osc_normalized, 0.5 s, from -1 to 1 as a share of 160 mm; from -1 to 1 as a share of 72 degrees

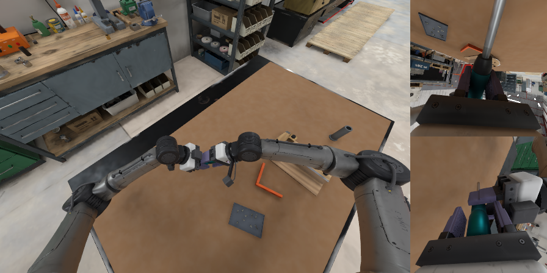R 418 -17 228, 0 71 -71, -1 71 71, 56. L 419 4 201, 0 -71 -71, 100 0 0, 29. Base. Head 0 60. Camera 227 0 746, 50 0 -87, 0 -100 0

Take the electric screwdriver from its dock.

[-0.002, 0.000, -0.001, 0.000, 0.000, 0.000, 1.00, 0.005, -0.001, -0.006, 0.000, 0.000, 0.000, 1.00, 0.000, 0.000, 0.000, 0.000, 0.000]
